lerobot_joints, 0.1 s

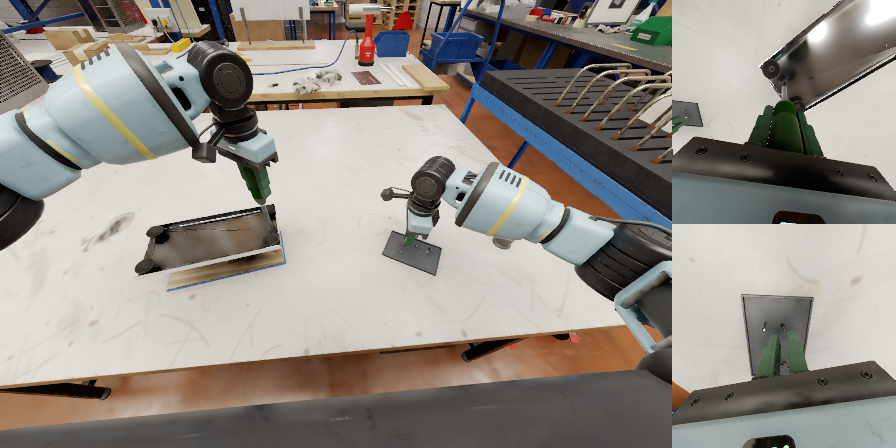R joints 93 39 -74 88 71 -89 152, 553 -234 38, 0 0 -100, 96 -26 0, 12. L joints 120 25 -83 80 91 -99 19, 577 130 223, 1 0 -100, 60 80 1, 31. Torso joints 394. Base. Camera 196 -6 534, 65 -5 -76, -8 -100 0
{"right_j1.pos": 93.4, "right_j2.pos": 38.9, "right_j3.pos": -74.0, "right_j4.pos": 88.4, "right_j5.pos": 71.1, "right_j6.pos": -89.5, "right_j7.pos": 152.2, "right_grip.pos": 11, "left_j1.pos": 120.5, "left_j2.pos": 24.6, "left_j3.pos": -82.6, "left_j4.pos": 80.2, "left_j5.pos": 90.5, "left_j6.pos": -98.8, "left_j7.pos": 19.2, "left_grip.pos": 28, "t1.pos": 393.9, "forward.pos": 0.0, "left.pos": 0.0, "turn_left.pos": 0.0}

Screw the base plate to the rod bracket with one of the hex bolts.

{"right_j1.pos": 92.0, "right_j2.pos": 38.5, "right_j3.pos": -74.4, "right_j4.pos": 87.2, "right_j5.pos": 70.0, "right_j6.pos": -87.9, "right_j7.pos": 150.7, "right_grip.pos": 11, "left_j1.pos": 120.0, "left_j2.pos": 24.6, "left_j3.pos": -82.8, "left_j4.pos": 80.1, "left_j5.pos": 90.6, "left_j6.pos": -98.6, "left_j7.pos": 18.8, "left_grip.pos": 1, "t1.pos": 393.7, "forward.pos": -0.1, "left.pos": -0.1, "turn_left.pos": 0.0}
